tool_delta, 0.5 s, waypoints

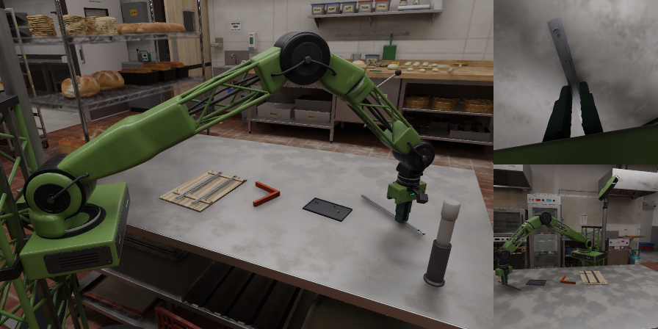R 490 594 926, 0 100 0, -93 0 -36, 14. Base. Camera 601, -1 38 93, 100 3 0

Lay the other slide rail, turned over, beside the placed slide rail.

R501500449500500500493 B500500500
